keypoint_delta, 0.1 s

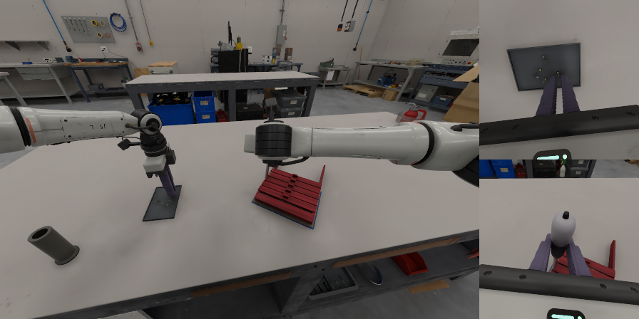R 103 276 460, 17 54 82, 98 1 -21, 29. L -246 422 407, 2 100 0, -18 0 98, 11. Base. Camera 450, 0 57 82, 100 0 0

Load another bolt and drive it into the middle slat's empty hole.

R500499503511502497492502501 L500500500 B500500500
